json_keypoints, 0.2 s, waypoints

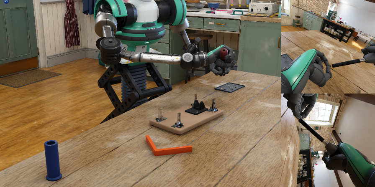R 645 48 211, 83 46 -32, -23 79 57, 0, tips 35 62 103, 20 36 70, 6 35 70, -9 30 67, -21 29 66. L 520 115 121, 77 -36 -53, -47 -88 -8, 0, tips 18 -41 106, 20 -53 108, 6 -44 65, -10 -42 58, -22 -41 52. Base. Camera 1634 -1264 594, -75 59 -31, 62 78 -1
{"right": {"points": [545.9, -7.4, 248.9, 647.4, 40.4, 205.4, 642.9, 56.3, 216.7], "thumb": [34.8, 62.5, 102.9], "index": [19.6, 36.2, 69.9], "middle": [5.6, 34.9, 70.2], "ring": [-8.9, 30.1, 67.1], "little": [-21.1, 28.5, 65.9]}, "left": {"points": [427.9, 157.9, 184.5, 515.2, 106.2, 119.8, 524.6, 123.8, 121.5], "thumb": [17.8, -40.8, 105.9], "index": [19.6, -53.4, 107.5], "middle": [6.3, -44.0, 65.0], "ring": [-10.1, -42.5, 57.5], "little": [-21.7, -41.4, 52.4]}, "base": [0.0, 0.0, 0.000]}

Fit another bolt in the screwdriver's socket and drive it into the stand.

{"right": {"points": [545.6, -7.5, 250.1, 646.9, 40.3, 206.1, 642.4, 56.2, 217.4], "thumb": [34.4, 65.1, 101.9], "index": [20.0, 44.2, 56.9], "middle": [5.5, 42.8, 56.2], "ring": [-10.3, 40.3, 49.5], "little": [-21.4, 39.3, 46.9]}, "left": {"points": [428.5, 154.7, 186.6, 515.9, 102.9, 121.9, 524.7, 120.9, 122.5], "thumb": [18.4, -43.7, 104.5], "index": [20.0, -50.7, 106.2], "middle": [6.3, -44.0, 64.9], "ring": [-10.2, -42.6, 57.1], "little": [-21.6, -41.2, 51.9]}, "base": [0.1, -0.1, 0.000]}
